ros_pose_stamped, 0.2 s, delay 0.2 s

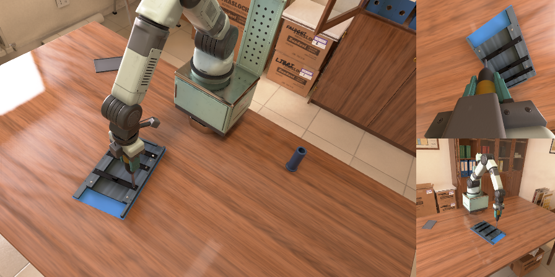R 458 -3 940, -1 0 -100, -13 -99 0, 37. Camera 781 397 1703, -56 -28 -78, -57 81 12
pose: {position: {x: 0.4582, y: -0.0033, z: 0.9402}, orientation: {x: 0.998, y: -0.064, z: -0.002, w: 0.002}}
gripper: {position: 0.0368}

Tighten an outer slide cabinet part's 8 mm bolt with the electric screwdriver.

pose: {position: {x: 0.4581, y: -0.0034, z: 0.9397}, orientation: {x: 0.998, y: -0.064, z: 0.000, w: 0.000}}
gripper: {position: 0.0000}
